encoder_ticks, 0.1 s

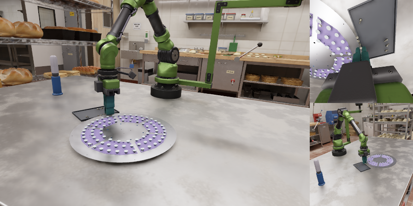R joints 19 34 11 107 -21 47 17, 406 -77 21, 0 0 -100, -55 -83 0, 6. Camera 933 319 263, -88 -36 -30, -39 92 5
2266,2435,2168,3260,1805,2585,2245,6

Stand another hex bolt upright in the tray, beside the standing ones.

2265,2433,2167,3261,1804,2586,2246,8
